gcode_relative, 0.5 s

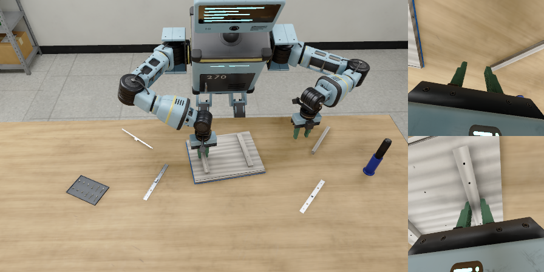R 453 -130 788, 0 0 -100, 16 -99 0, 21. L 420 304 865, 1 0 -100, -16 99 0, 41. Base. Camera 1352 -167 1871, -68 3 -73, 4 100 0

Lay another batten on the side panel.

T1 G91 G1 X-0.8 Y-2.5 Z0.2 A0.0 B0.0 C0.0 S0.2
